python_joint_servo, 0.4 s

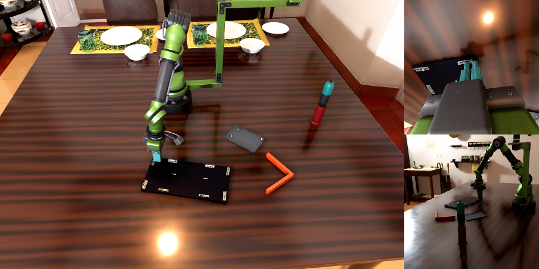R joints -18 32 -31 115 8 45 68, 371 -69 26, -2 -7 -100, -97 25 0, 6. Camera 1111 41 865, -71 6 -70, 9 100 0
arm.servo_j([-0.307, 0.559, -0.541, 2.009, 0.135, 0.783, 1.191])
arm.gripper.move(0.006)

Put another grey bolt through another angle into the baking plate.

arm.servo_j([-0.308, 0.556, -0.541, 2.014, 0.136, 0.778, 1.191])
arm.gripper.move(0.021)
